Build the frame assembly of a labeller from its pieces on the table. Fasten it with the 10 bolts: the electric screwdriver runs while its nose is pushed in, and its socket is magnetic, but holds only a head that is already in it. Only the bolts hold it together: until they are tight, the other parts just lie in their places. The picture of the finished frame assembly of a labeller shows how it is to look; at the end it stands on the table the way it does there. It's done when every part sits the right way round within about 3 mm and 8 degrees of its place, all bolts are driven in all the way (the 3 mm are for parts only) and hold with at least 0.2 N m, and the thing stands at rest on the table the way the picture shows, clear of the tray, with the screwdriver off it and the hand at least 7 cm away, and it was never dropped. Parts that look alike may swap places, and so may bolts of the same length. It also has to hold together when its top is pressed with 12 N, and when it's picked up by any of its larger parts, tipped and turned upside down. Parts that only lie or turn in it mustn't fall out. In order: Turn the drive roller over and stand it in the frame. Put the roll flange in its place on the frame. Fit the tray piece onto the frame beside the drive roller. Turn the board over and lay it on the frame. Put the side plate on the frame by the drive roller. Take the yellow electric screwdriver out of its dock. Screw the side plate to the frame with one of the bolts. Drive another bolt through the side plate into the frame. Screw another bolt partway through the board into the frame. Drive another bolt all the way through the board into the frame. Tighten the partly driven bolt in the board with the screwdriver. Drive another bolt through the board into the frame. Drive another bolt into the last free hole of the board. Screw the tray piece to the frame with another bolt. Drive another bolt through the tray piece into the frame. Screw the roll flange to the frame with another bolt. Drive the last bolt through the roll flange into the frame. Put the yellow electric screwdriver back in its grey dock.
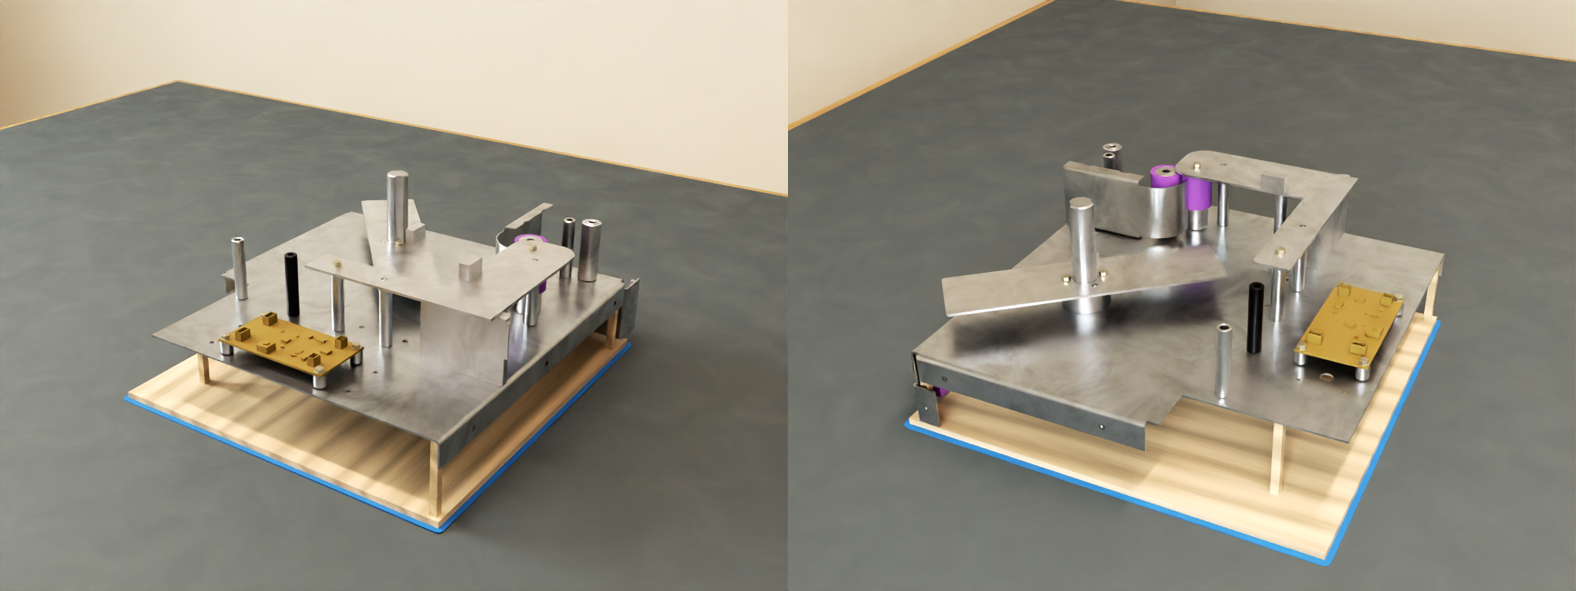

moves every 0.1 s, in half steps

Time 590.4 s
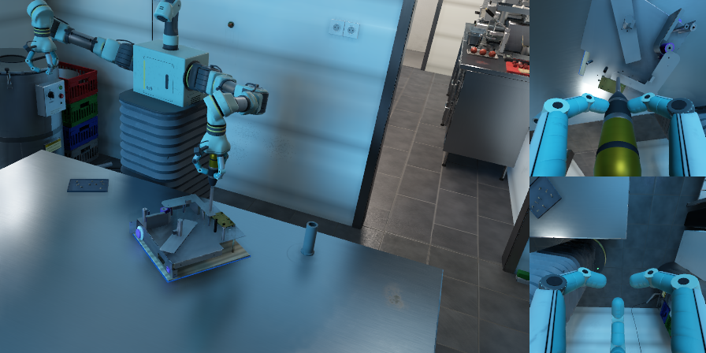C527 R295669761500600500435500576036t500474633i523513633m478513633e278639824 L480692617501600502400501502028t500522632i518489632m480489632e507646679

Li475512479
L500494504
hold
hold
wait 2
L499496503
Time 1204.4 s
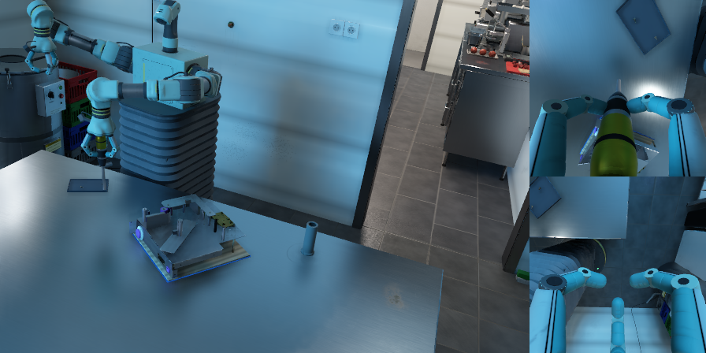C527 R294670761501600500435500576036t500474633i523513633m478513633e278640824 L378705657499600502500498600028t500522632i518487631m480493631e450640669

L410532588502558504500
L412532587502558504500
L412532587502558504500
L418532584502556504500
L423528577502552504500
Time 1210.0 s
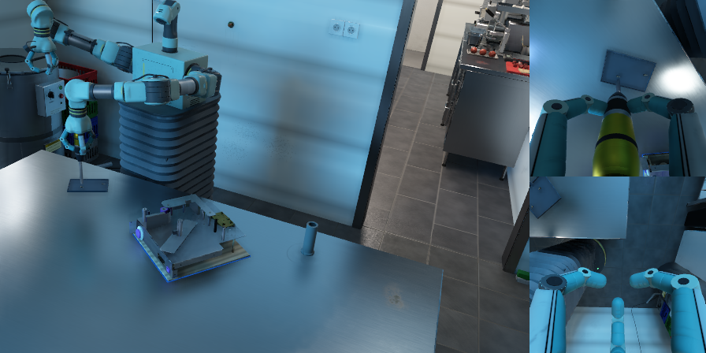C527 R294670761501600500435500576036t500474633i523513633m478513633e278640823 L351716682497600505556497583028t500522632i517487631m479493631e423647675

Le500536496
Lt500485492
hold
L503494501
Lt500485491
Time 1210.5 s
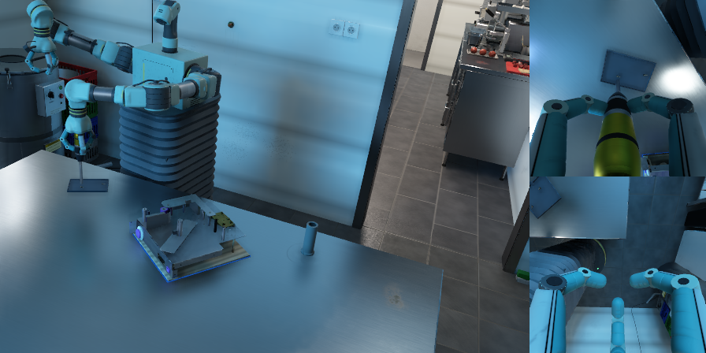C527 R294670762501600500435500576036t500474633i523513633m478513633e278640823 L351716682497600505556497583028t500522632i517487631m479494631e424651675

hold
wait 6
L502500504498500501500
L501502506
L500506509
L500506509498500501500
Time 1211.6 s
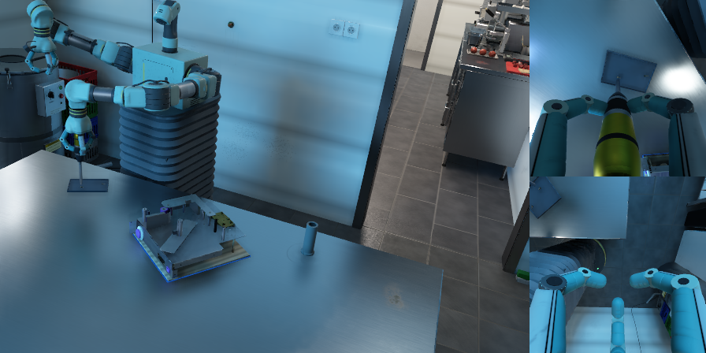C527 R294670761501600500435500576036t500474633i523513633m478513633e278640823 L351717683497600505556498583028t500522632i517487631m479494631e423651675

L498506510
L497504508497500499500
L499504507497500499500
L499504507
L500504504498500501500
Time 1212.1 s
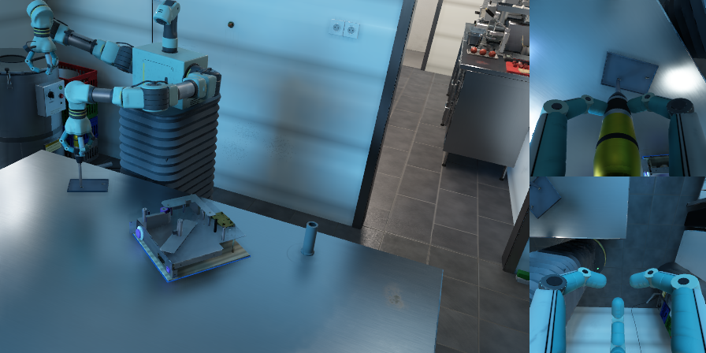C527 R294670762501600500435500576036t500474633i523513633m478513633e278640823 L350719684497600503556499583028t500522632i517487631m479494631e422652675

L502502504
L503502501
L505502502
L504502500
L504502503
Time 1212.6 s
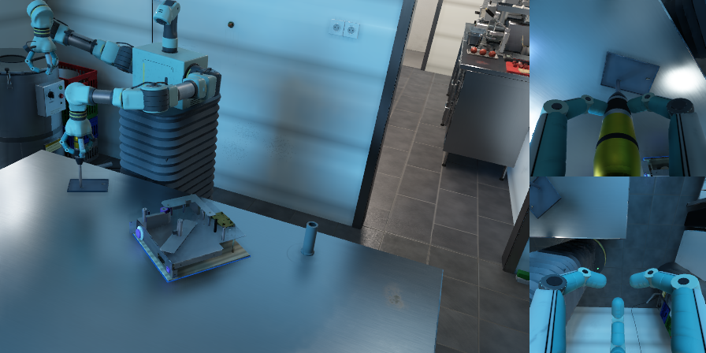C527 R294670761501600500435500576036t500474633i523513633m478513633e278640823 L350720684497600503556499583028t500522632i517487631m479494631e422653675

L503502501
L504502503
L503496501
hold
hold
hold
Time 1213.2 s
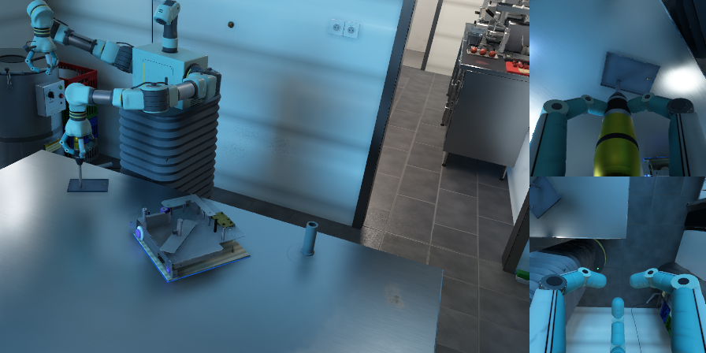C527 R294670762501600500435500576036t500474633i523513633m478513633e278640823 L350720684497600503556500583028t500522632i517487631m479494630e422653675

hold
hold
Lt500485492
hold
hold
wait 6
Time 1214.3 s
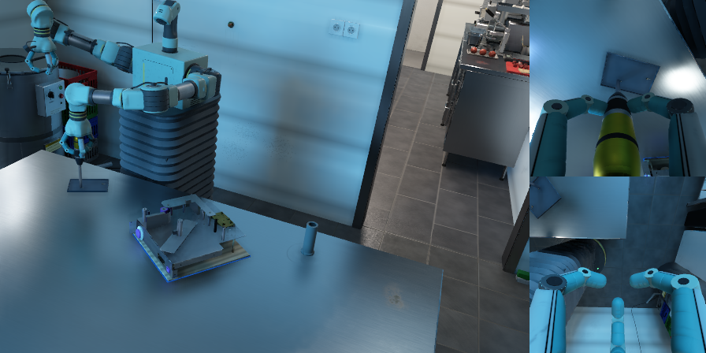C527 R294670762501600500435500576036t500474633i523513633m478513633e278640823 L350720684497600503556499583028t500522632i517487631m479494630e422653675

Li479515481
hold
hold
hold
hold
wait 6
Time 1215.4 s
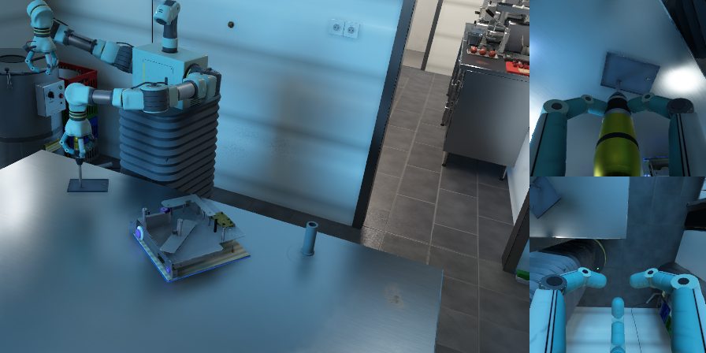C527 R294670762501600500435500576036t500474633i523513633m478513633e278640823 L350720684497600503556499583028t500523632i517487631m479494630e422653675

hold
L504498503500494500500
L504498500500466500500
L505498497500438500500
L506498495500416500500
L506498495500408500500
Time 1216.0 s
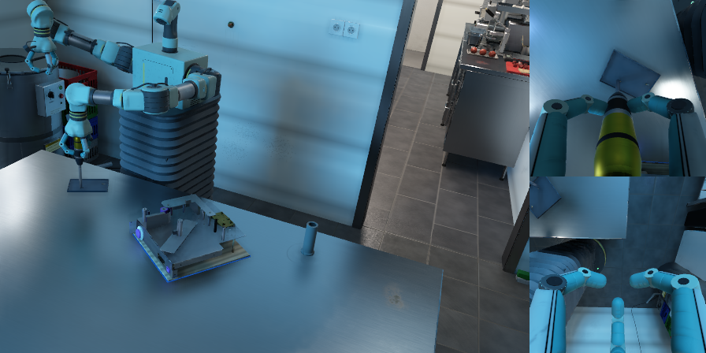C527 R294670762501600500435500576036t500474633i523513633m478513633e278640823 L350720684497600502530499595028t500523632i517487631m479494630e422654675

L507498496500406500500
L508498498498406501500
L508498498498406501500e502524499
L508498498500404500500
L508498498500404500500
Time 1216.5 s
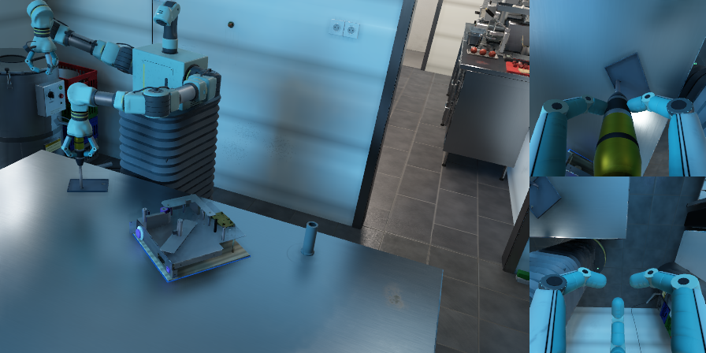C527 R294670762501600500435500576036t500474633i523513633m478513633e279641823 L351720683496600499470500595028t500523632i517488631m479494630e424658674

L511498499500404500500i478514481
L509498500500406500500
L510498502500406500500
L510498502500406500500
L508498503500406500500e495524503
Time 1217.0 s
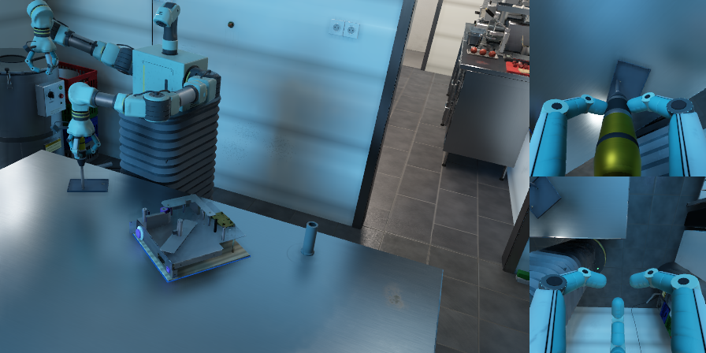C527 R294670762501600500435500576036t500474633i523513633m478513633e279641823 L353720683498600497412499548028t500523632i517487631m479494630e424661674

Re497494499 L508498503500406500500
L508498503500406500500
L509496504500406500500e491522505
L507498505500406500500
L506498508500406500500
